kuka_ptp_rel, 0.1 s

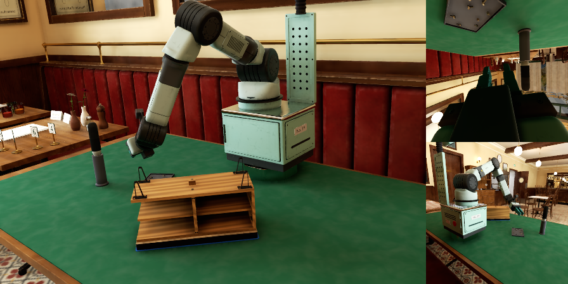R joints -12 59 -24 109 -51 49 -36, 372 -265 144, -32 -81 -50, 95 -30 -12, 28. Camera 1178 846 573, -69 -66 -30, -67 74 -8

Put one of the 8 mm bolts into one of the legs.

PTP_REL {A1 0.21, A2 2.95, A3 -0.64, A4 0.21, A5 -0.01, A6 -1.89, A7 3.67}
